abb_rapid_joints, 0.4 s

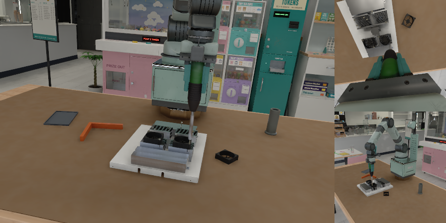R joints -12 33 4 100 -3 47 17, 477 94 249, 0 0 -100, 1 100 0, 37. Camera 1210 152 428, -93 -17 -33, -20 98 7
MoveAbsJ [-11.9,33.0,3.7,100.2,-2.8,46.8,17.5], vmax, fine, tool0;
g_MoveTo 36.8;

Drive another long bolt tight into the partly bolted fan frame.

MoveAbsJ [-11.8,34.0,3.6,100.2,-2.8,45.7,17.4], vmax, fine, tool0;
g_MoveTo 0.3;
